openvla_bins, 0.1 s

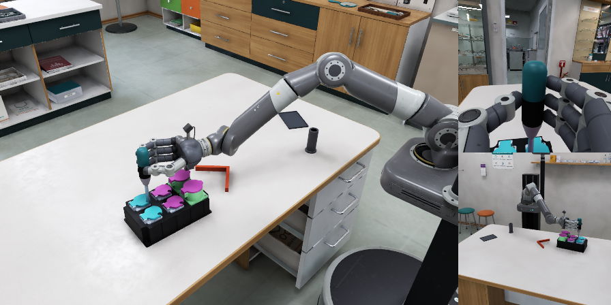R -245 36 1153, -86 27 -43, -50 -50 71, 29, tips 0 -29 176, 30 24 178, 0 24 178, -30 24 178. Base. Camera 915, 1 -82 -57

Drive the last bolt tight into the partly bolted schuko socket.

128 129 128 128 128 128 24 128 128 128 128 128 128 128 128 128 128 128 128 128 128 128
